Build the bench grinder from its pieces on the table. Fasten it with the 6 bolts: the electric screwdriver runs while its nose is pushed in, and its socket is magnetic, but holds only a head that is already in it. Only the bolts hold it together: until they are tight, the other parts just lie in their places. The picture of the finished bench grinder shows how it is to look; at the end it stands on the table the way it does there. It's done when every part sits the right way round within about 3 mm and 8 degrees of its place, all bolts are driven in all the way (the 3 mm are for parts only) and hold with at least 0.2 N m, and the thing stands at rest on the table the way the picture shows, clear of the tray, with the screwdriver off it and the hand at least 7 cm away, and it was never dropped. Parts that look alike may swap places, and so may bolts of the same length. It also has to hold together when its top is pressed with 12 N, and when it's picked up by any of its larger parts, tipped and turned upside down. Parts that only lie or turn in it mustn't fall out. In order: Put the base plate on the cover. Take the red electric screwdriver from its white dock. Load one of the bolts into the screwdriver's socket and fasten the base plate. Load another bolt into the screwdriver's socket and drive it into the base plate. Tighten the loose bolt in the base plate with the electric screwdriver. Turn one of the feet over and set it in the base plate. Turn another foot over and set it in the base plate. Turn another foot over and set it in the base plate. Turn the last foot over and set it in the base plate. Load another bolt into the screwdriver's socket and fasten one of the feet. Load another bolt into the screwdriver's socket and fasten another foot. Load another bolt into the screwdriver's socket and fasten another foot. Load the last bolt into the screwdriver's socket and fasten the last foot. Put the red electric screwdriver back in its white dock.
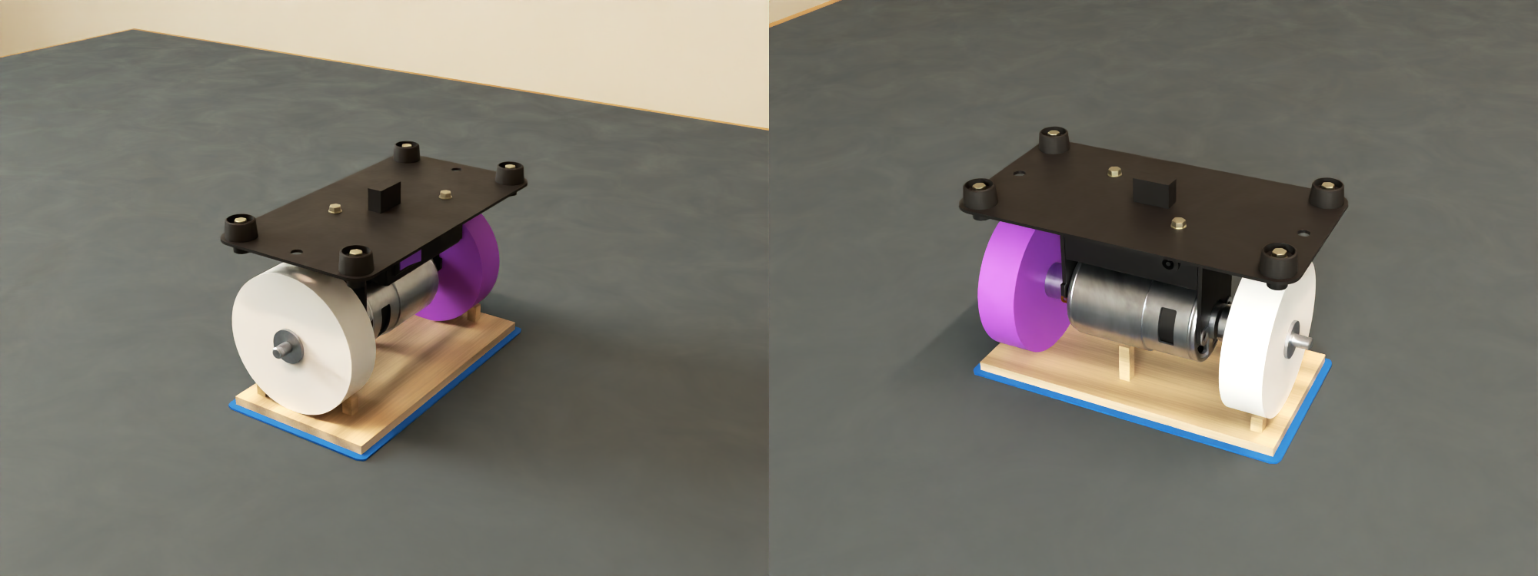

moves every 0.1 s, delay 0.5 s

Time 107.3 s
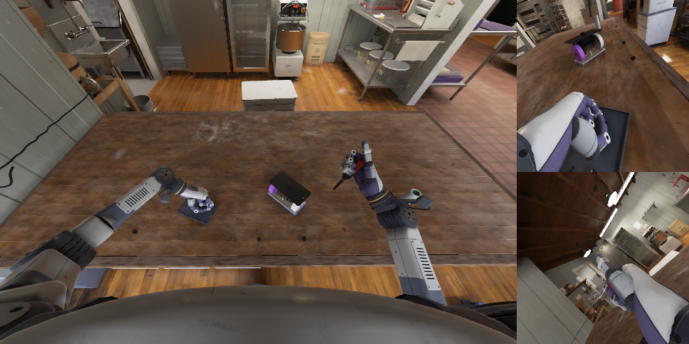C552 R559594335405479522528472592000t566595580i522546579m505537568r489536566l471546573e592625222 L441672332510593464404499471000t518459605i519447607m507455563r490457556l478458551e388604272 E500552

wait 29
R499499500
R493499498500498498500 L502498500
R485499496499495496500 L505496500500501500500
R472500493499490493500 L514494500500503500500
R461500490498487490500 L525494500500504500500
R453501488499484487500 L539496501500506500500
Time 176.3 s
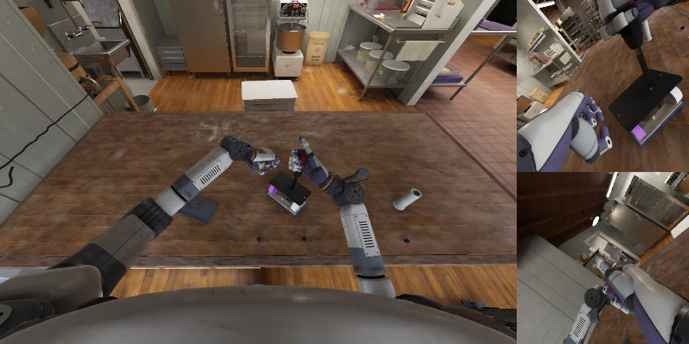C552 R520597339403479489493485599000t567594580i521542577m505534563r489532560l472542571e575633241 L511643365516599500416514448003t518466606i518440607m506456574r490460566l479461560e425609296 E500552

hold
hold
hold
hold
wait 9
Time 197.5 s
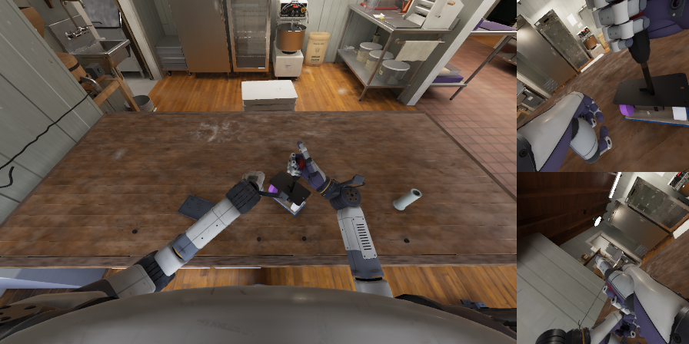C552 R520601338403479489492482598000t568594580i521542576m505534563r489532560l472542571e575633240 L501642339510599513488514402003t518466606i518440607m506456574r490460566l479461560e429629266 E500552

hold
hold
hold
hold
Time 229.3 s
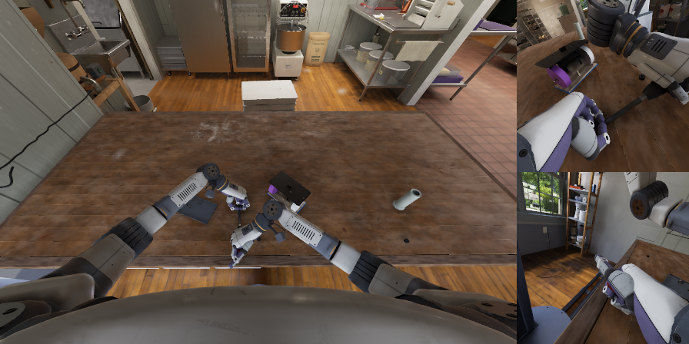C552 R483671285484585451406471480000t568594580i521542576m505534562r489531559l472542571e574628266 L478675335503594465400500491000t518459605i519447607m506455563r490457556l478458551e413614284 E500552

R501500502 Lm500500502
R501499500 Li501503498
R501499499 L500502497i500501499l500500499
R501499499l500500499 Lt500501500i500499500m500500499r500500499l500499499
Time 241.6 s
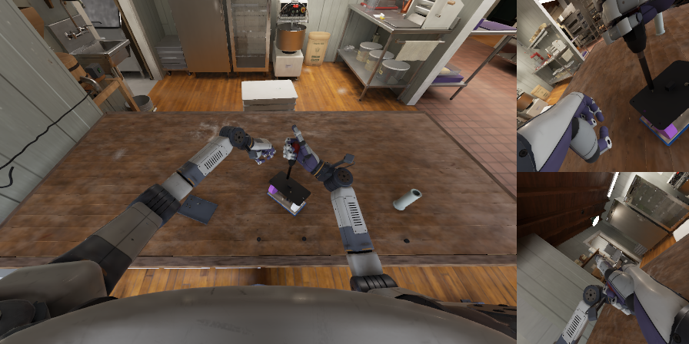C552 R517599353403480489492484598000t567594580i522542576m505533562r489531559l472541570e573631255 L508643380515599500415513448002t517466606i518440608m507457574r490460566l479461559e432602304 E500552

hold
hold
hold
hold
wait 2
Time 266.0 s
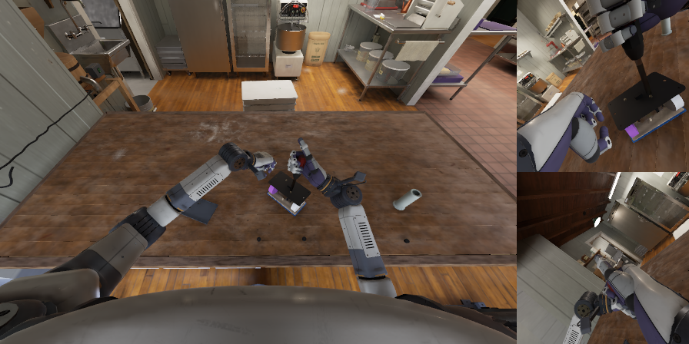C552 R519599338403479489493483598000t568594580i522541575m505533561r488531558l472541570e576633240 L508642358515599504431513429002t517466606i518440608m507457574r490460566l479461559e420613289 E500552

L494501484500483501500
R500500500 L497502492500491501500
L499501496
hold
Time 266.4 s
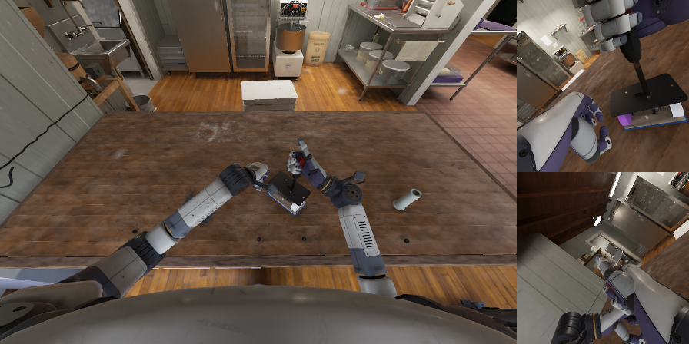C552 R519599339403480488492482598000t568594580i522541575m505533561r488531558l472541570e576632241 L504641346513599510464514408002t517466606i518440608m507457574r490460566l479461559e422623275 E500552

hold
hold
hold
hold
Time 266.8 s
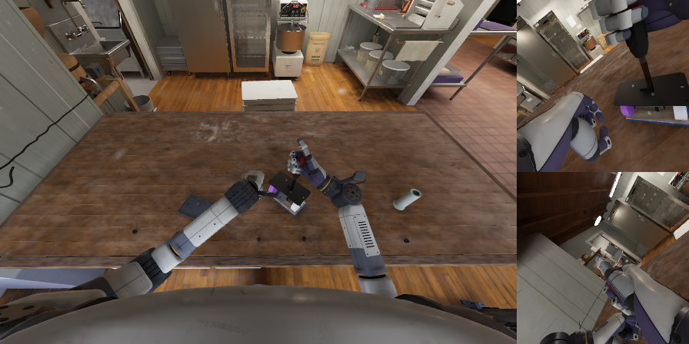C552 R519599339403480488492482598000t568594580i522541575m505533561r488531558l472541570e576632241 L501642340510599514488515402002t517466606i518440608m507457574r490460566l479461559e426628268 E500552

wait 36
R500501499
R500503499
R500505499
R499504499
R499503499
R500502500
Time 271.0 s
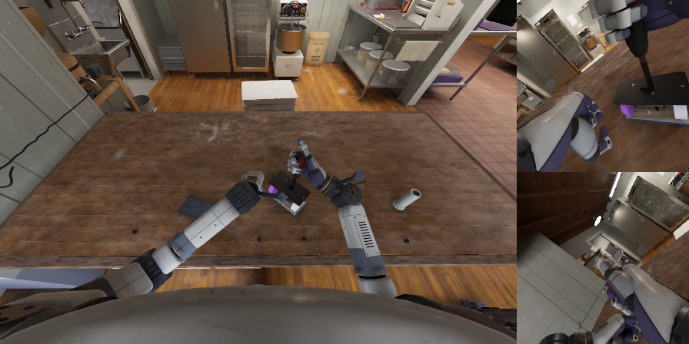C552 R519599338403480488492482598000t568594580i522541575m505533561r488531558l472541570e576632241 L501642339509599514488515402002t517466606i518440608m507457574r490460566l479461559e427628268 E500552

R501502500
R501502500
hold
R499502500
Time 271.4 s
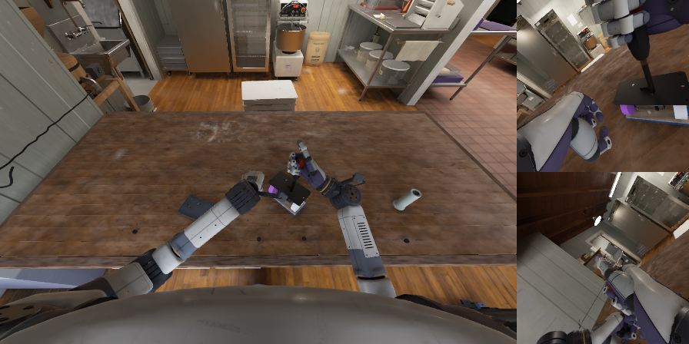C552 R519601338403480488492482598000t568594580i522541575m505533561r488531558l472541570e576633240 L501642339509599514488515402002t517466606i518440608m507457574r490460566l479461559e427628268 E500552

R500500500
R500499500
hold
hold
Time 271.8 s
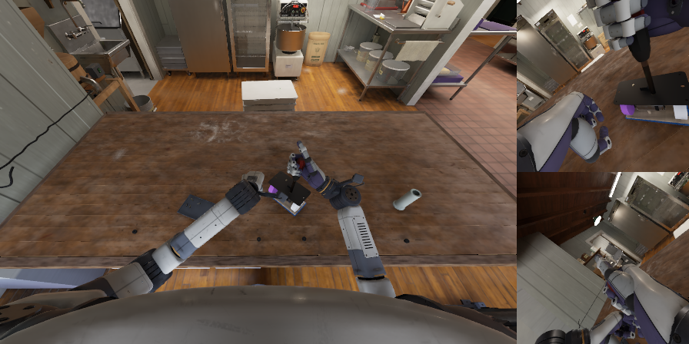C552 R519602338403480488492482598000t568594580i522541575m505533561r488531558l472541570e575633240 L501642339509599514488515402002t517466606i518440608m507457574r490460566l479461559e427628268 E500552

hold
hold
hold
hold
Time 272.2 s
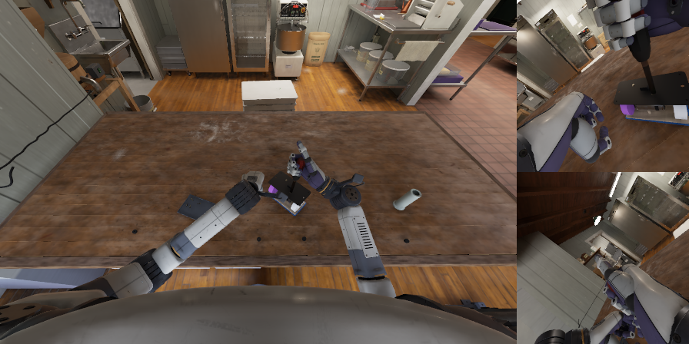C552 R519602338403480488492482598000t568594580i522541575m505533561r488531558l472541570e576633240 L501642339509599513488515402002t517466606i518440608m507457574r490460566l479461559e427628267 E500552

R499500500
hold
R499501500
R500501500
R500502500l500500499
R499501500
hold
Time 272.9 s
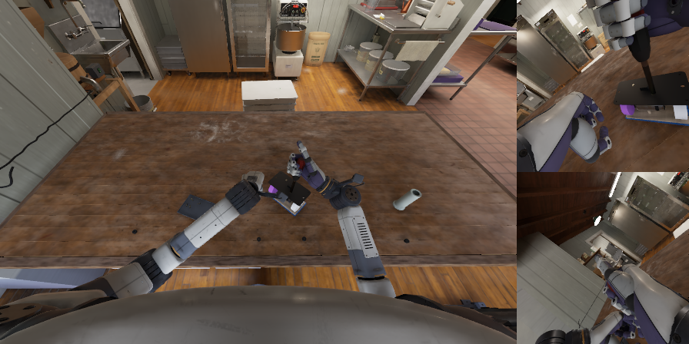C552 R519602338403480488492482598000t568594580i522541575m505533561r488531558l472541570e575633240 L501642339509599514488515402002t517466606i518440608m507457574r490460566l479461559e427628268 E500552

hold
hold
hold
hold
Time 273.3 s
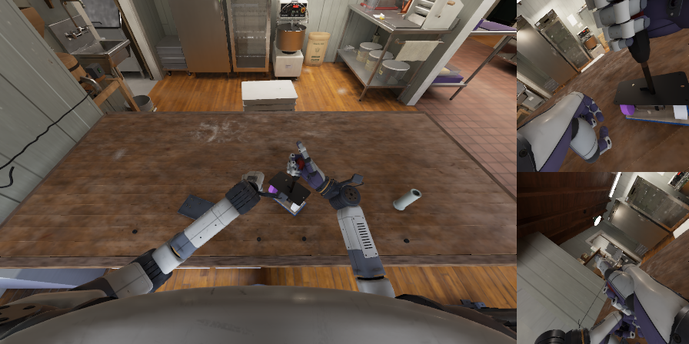C552 R519602338403480488492482598000t568594580i522541575m505533561r488531558l472541570e575633240 L501642339509599514488515402002t517466606i518440608m507457574r490460566l479461559e427628268 E500552

hold
R499500499
hold
R499501499
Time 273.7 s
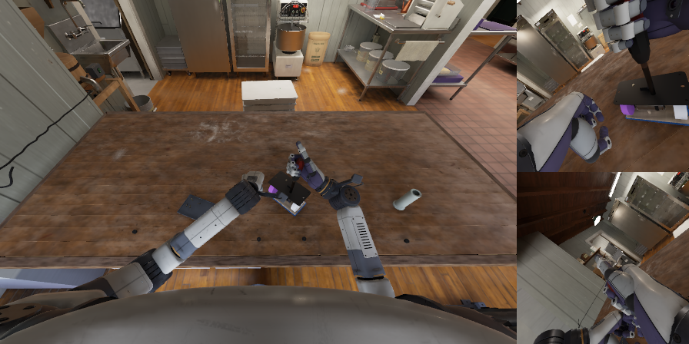C552 R519602338403480488492483598000t568594580i522541575m505533561r488530558l472541570e575633240 L501642339509599514488515402002t517466606i518440608m507457574r490460566l479461559e427628268 E500552

hold
hold
R499502500
hold
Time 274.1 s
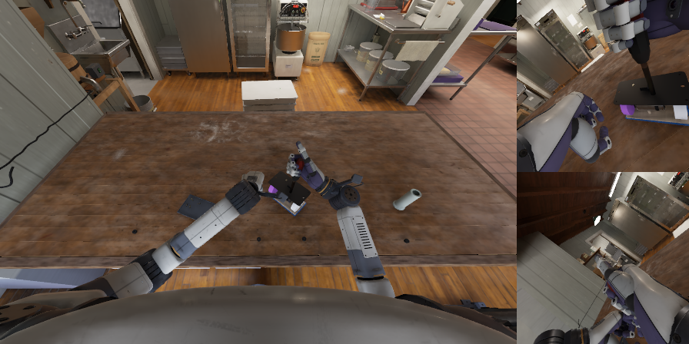C552 R519602338403480488492482598000t568594580i522541575m505533561r488530558l472541570e575633240 L501642339509599514488515402002t517466606i518440608m507457574r490460566l479461559e427628268 E500552

hold
R500501500
hold
hold
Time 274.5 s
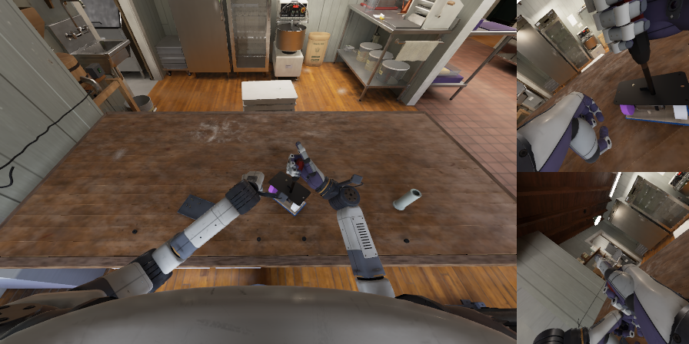C552 R518602338403481488492482598000t568594580i522541575m505533561r488530558l472541570e575633240 L501642339509599514488515402002t517466606i518440608m507457574r490460566l479461559e427628268 E500552

Re488503498
hold
hold
hold
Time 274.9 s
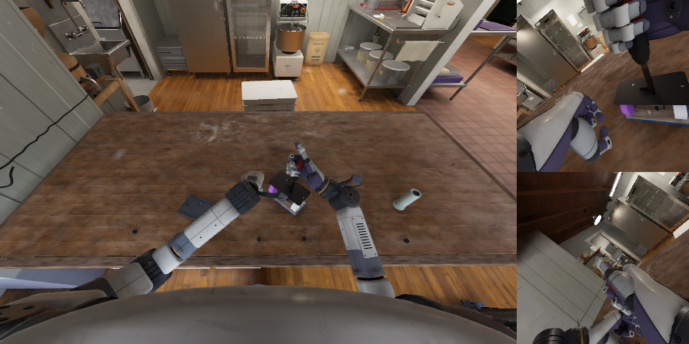C552 R518603338402481488492482598000t568594580i522541575m505533561r488530558l472541570e575633240 L501642339509599514488515402002t517466606i518440608m507457574r490460566l479461559e427628268 E500552

hold
R501501499
hold
R501500499
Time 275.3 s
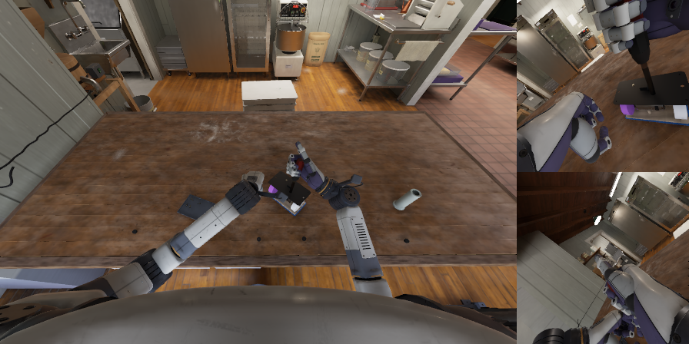C552 R518602338403481488492482598000t568594580i522541575m505533561r488530558l472541570e573633240 L501642339509599514488515402002t517466606i518440608m507457574r490460566l479461559e427628268 E500552

R501500499
R501501498
hold
hold
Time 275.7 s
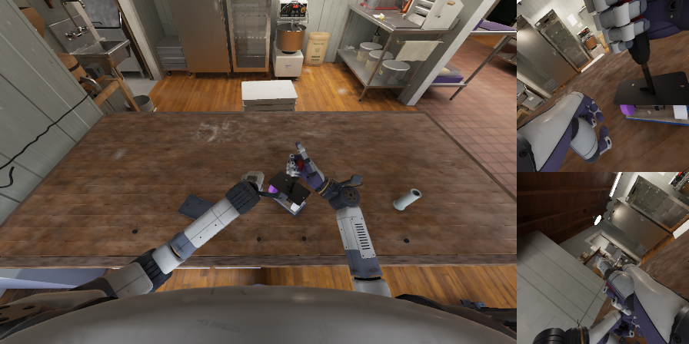C552 R518602338403481488492482598000t568594580i522541575m505533561r488531558l472541570e573633240 L501642339509599514488515402002t517466606i518440608m507457574r490460566l479461559e427628268 E500552

R501500500
hold
hold
R500500499
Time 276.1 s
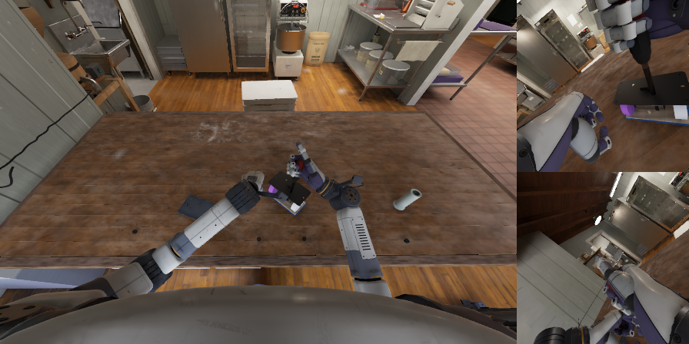C552 R519602337403481488492481598000t568594580i522541575m505533561r488531558l472541570e573633239 L501642339509599514488515402002t517466606i518440608m507457574r490460566l479461559e427628268 E500552

hold
hold
hold
hold
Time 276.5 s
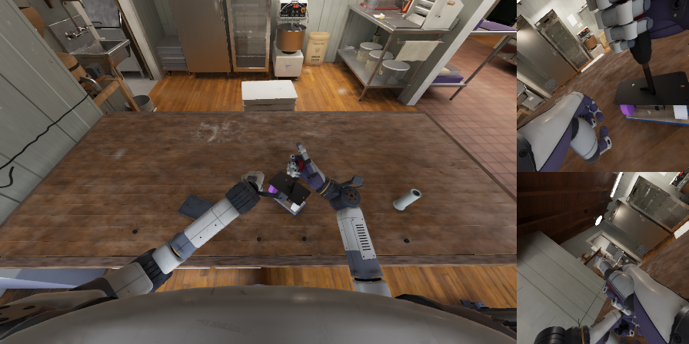C552 R519602337403481488492481598000t568594580i522541575m505533561r488531558l472541570e573633239 L501642339509599514488515402002t517466606i518440608m507457574r490460566l479461559e427628268 E500552

hold
hold
hold
R500501500
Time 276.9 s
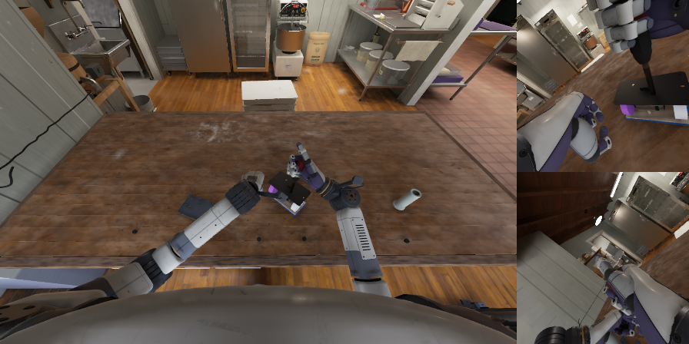C552 R519602337403481488492481598000t568594580i522541575m505533561r488531558l472541570e572633239 L501642339509599514488515402002t517466606i518440608m507457574r490460566l479461559e427628268 E500552

R500501501
R500501502
hold
hold
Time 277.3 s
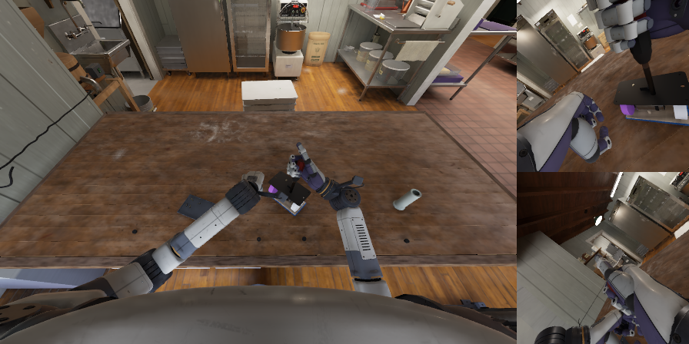C552 R519602337403481488492481598000t568594580i522541575m505533561r488531558l472541570e572633239 L501642339509599514488515402002t517466606i518440608m507457574r490460566l479461559e427628268 E500552

hold
hold
R501500500
hold
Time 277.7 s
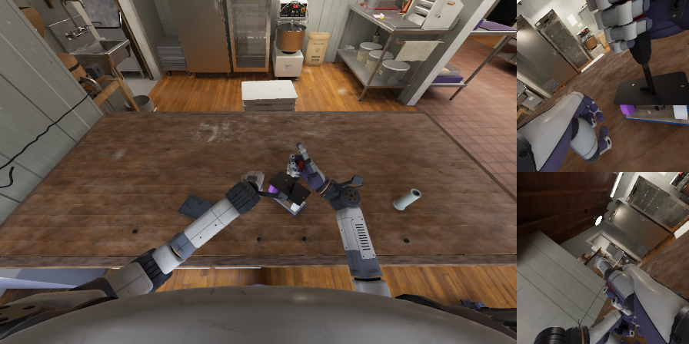C552 R519602338403481488492481598000t568594580i522541575m505533561r488530558l472541570e573633240 L501642339509599514488515402002t517466606i518440608m507457574r490460566l479461559e427628268 E500552

R501501500
hold
R500501499
hold
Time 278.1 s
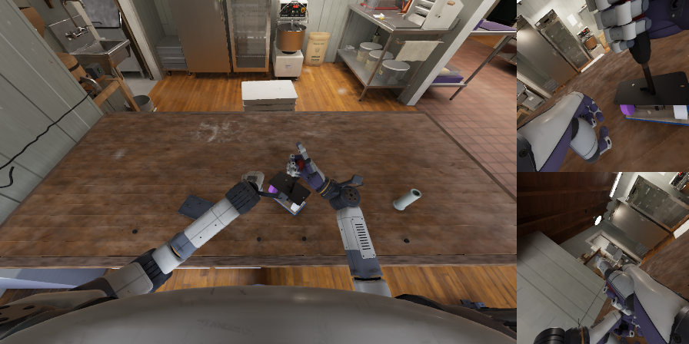C552 R519602338403481488492482598000t568594580i522541575m505533561r488530558l472541570e573633240 L501642339509599514488515402002t517466606i518440608m507457574r490460566l479461559e427628268 E500552

hold
hold
Re492501498
hold
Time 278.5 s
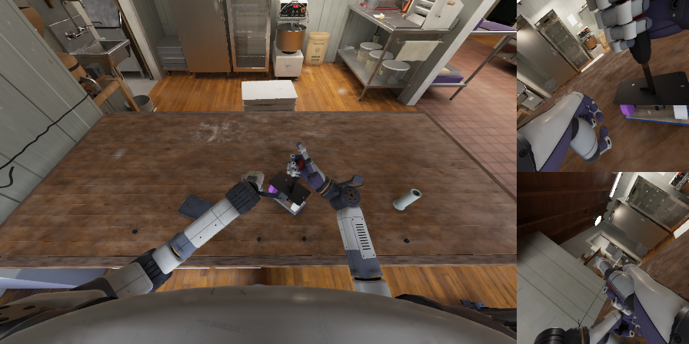C552 R519602338403480488492482598000t568594580i522541575m505533561r488531558l472541570e573633240 L501642339509599514488515402002t517466606i518440608m507457574r490460566l479461559e427628268 E500552

hold
R499502501
R499503501
R498503502
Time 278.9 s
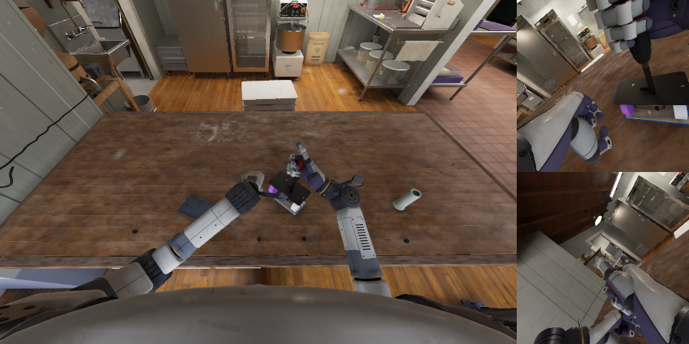C552 R519602337403481488492482598000t568594580i522541575m505533561r488531558l472541570e573633239 L501642339509599514488515402002t517466606i518440608m507457574r490460566l479461559e427628268 E500552

hold
R498502501
R499503501
hold
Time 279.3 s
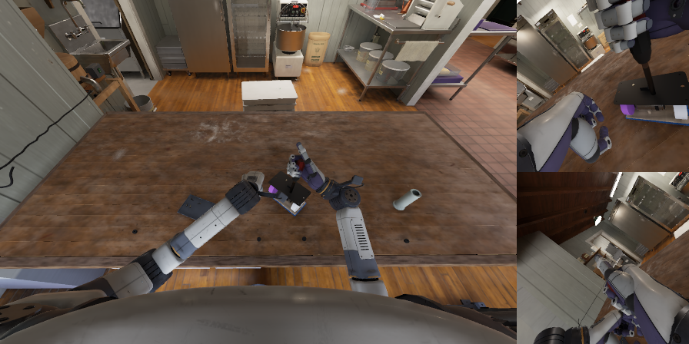C552 R519603338403481488492482598000t568594580i522541575m505533561r488530558l472541570e570634240 L501642339509599514488515402002t517466606i518440608m507457574r490460566l479461559e427628268 E500552

hold
hold
R499503500
hold
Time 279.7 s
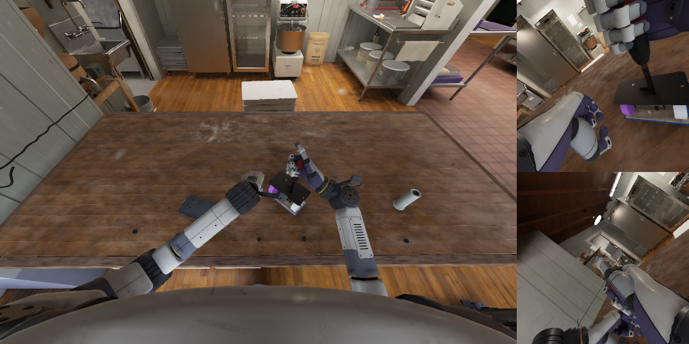C552 R518603338402481488492482598000t568594580i522541575m505533561r488530558l472541570e570634240 L501642339509599514488515402002t517466606i518440608m507457574r490460566l479461559e427628268 E500552

hold
hold
R500503501
hold
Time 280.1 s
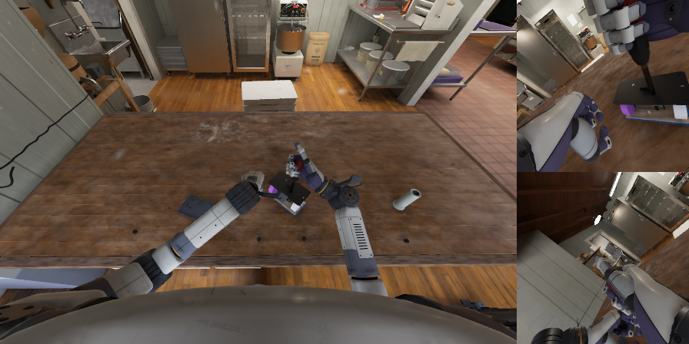C552 R518603338402482488492482598000t568594580i522541575m505533561r488530558l472541570e570634240 L501642339509599514488515402002t517466606i518440608m507457574r490460566l479461559e427628268 E500552

R500503500
R500503500
hold
hold
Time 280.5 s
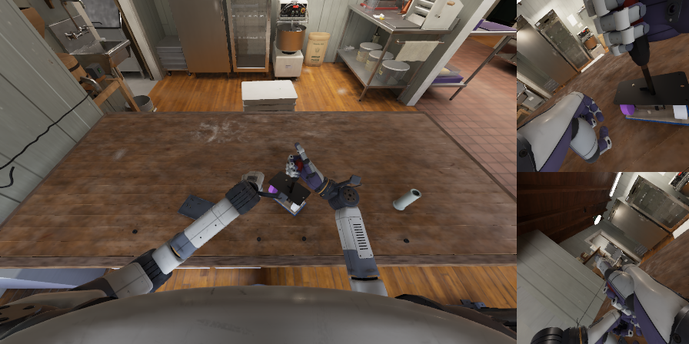C552 R518603338402482488492482598000t568594580i522541575m505533561r488530558l472541570e570634240 L501642339509599514488515402002t517466606i518440608m507457574r490460566l479461559e427628268 E500552

R500503501
hold
hold
hold
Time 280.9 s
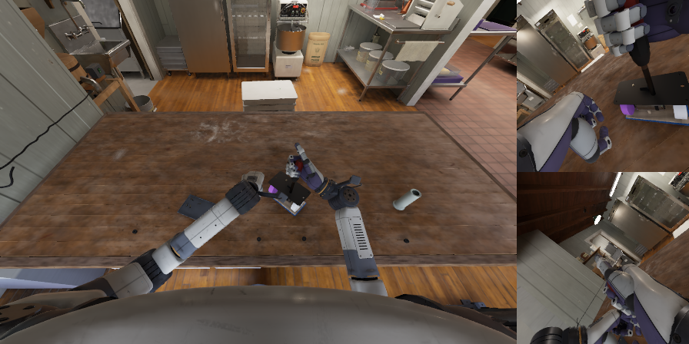C552 R518604338402482488492482598000t568594580i522541575m505533561r488530558l472541570e570634240 L501642339509599514488515402002t517466606i518440608m507457574r490460566l479461559e427628268 E500552

R500503500i500500497l500500498
hold
hold
R500503501
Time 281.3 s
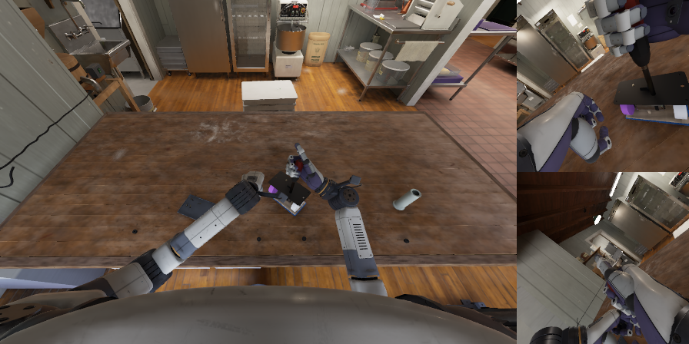C552 R518604338402482488492482598000t568594580i522541575m505533561r488530558l472541570e570634240 L501642339509599514488515402002t517466606i518440608m507457574r490460566l479461559e427628268 E500552

hold
hold
hold
hold
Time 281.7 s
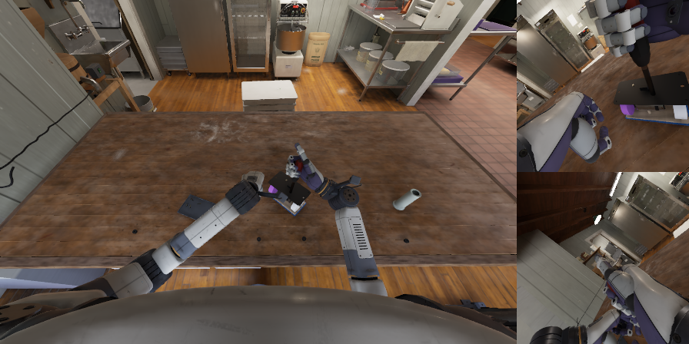C552 R518604338402482488492482598000t568594579i522540575m505533561r488530558l473540570e570634240 L501642339509599514488515402002t517466606i518440608m507457574r490460566l479461559e427628268 E500552

Re491502498
hold
hold
hold
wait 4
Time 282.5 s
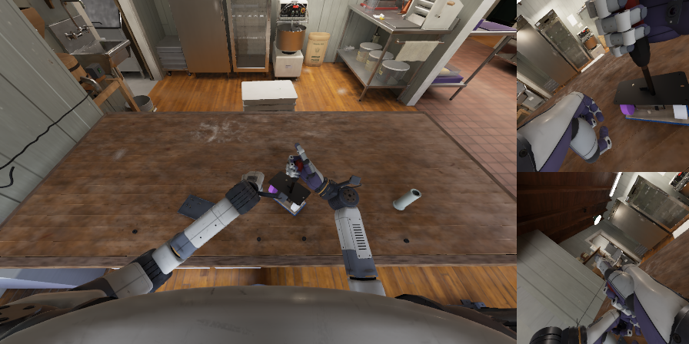C552 R518604338402482488492482598000t568594579i522540575m505533561r488530558l473540570e569634240 L501642339509599514488515402002t517466606i518440608m507457574r490460566l479461559e427628268 E500552

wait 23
Lt500502500i500498500
R500500500 L500502497499503500500
R500496500e506499499 L499503493499507499500t500503500i500498500
R503488501499502502500e516497499 L496508485498514498500t500504500i499497500
R509479502499503502500 L495512478496521496500t500503500
R520472502500507501500 L493518471495526496500t500504500i499496499
R532471503500510501500 L493521467494529496500
R542476505500514500500 L493526465493531496500i500498500
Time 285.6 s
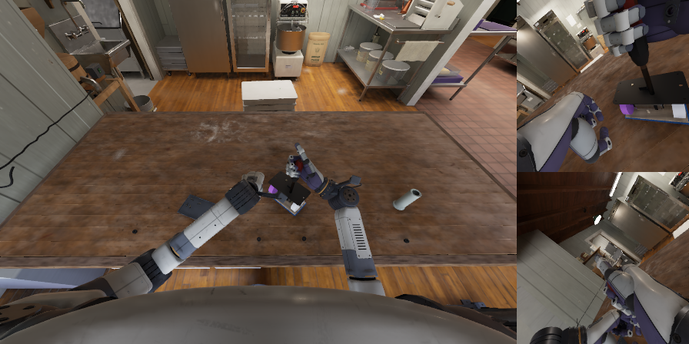C552 R518603338402482488492482598000t568594579i522540575m505533561r488530558l473540569e569634240 L501642338510599512485514402005t517467606i518438608m507457574r490460566l479461559e425627267 E500552

R549480508500515500500 L495530465493531497500
R552486508499516500500 L495534468493530497500
R554489508499517501500 L496535470493529498500
R554494507500517501500e510496487 L496530476494523499500
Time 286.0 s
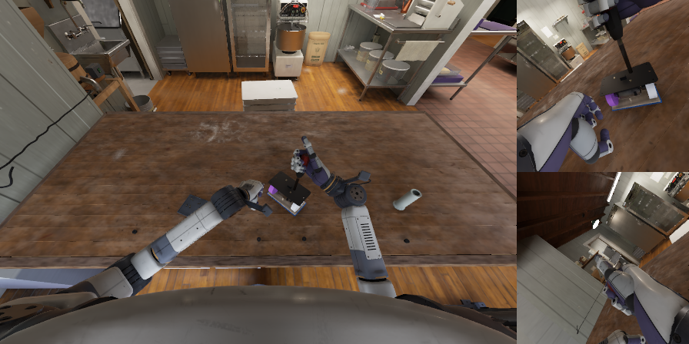C552 R525595339402480496500483599000t568594580i522540575m505533561r488530558l472540569e576633238 L499648328516599503456510411011t517472606i517434607m507457574r490460566l479461559e411624263 E500552

R554498508500517500500 L498522482495516499500
R553502508500516500500 L499513489497509499500
R549505507499515500500 L499506495
R538506505500512500500 L499501499500501500500
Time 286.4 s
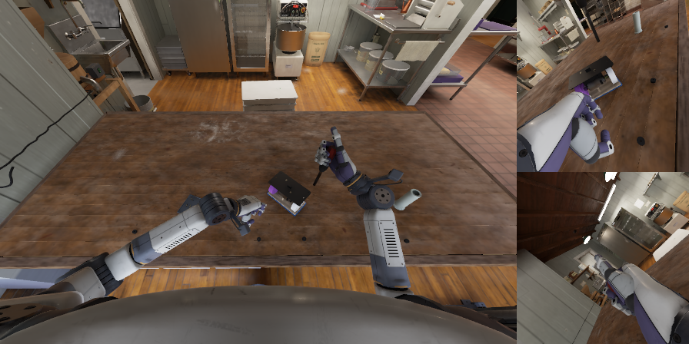C552 R544589343404480517520484597000t568594580i522540575m505533561r488530558l472540569e581631234 L497661314517598487425504434012t518472606i517433608m507457574r490460566l479461559e399617264 E500552

R527505503500509500500
R515503501 L500500500
hold
R501500500
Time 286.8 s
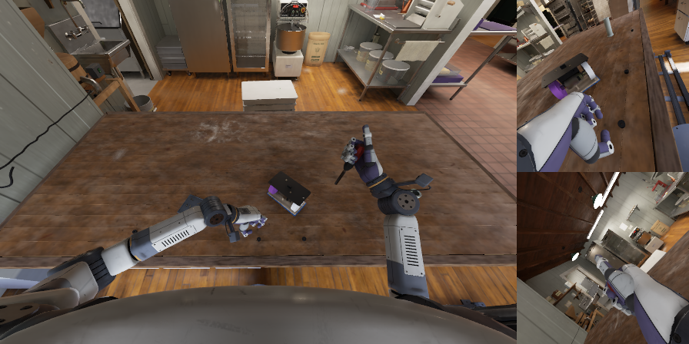C552 R563589346409479535538484591000t568594580i522540575m505533561r488530558l473540569e584630231 L496667309515597480416502446012t518472606i517433608m507457574r490460566l479461559e397616266 E500552

hold
hold
hold
hold
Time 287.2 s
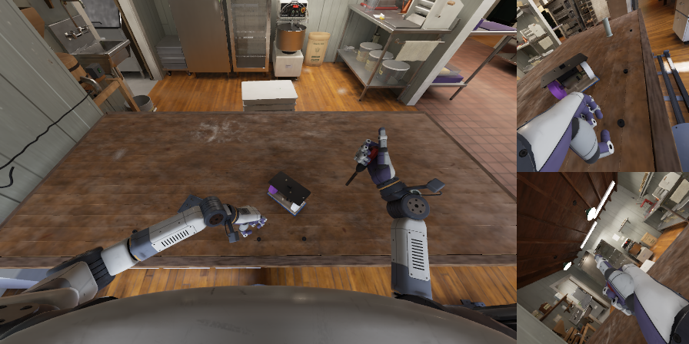C552 R573590348413479544548484587000t568594580i522540575m505533561r488530558l473540569e583630230 L496667309515597480415502447012t518472606i517433608m507457574r490460566l479461559e397615266 E500552

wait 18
L500500499503500502500
L501500498507500504500
L503500495513501508500
L504500493519501511500
L504500492524500514500
L504500492527500515500
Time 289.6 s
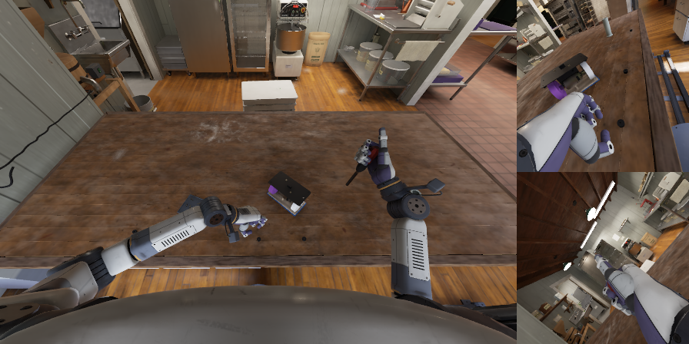C552 R573591348413479544547484587000t568594580i522540575m505533561r488530558l473540569e583630230 L496667309514597481415502447012t518472606i517433608m507457574r490460566l479461559e397615266 E500552

L505501492527500516500
L505502492528500516500
L505502492528500516500
L504502492528500516500e520514476
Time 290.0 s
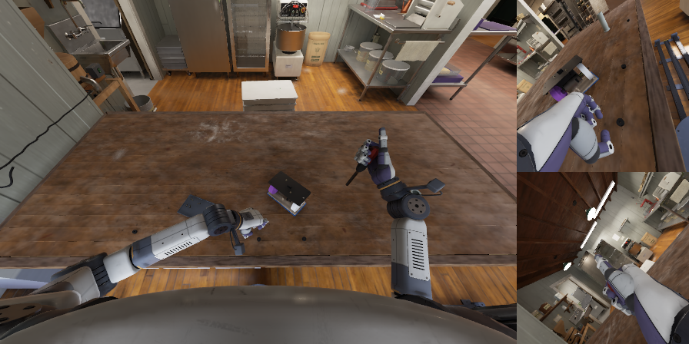C552 R573591348413479544547484587000t568594580i522540575m505533561r488530558l473540569e583630230 L496667308504600499415502448012t517472606i517433608m507457574r490460566l479461559e399618263 E500552

L504503493527500516500
L503504494525500515500
L503506495520500512500
L502508496514500508500
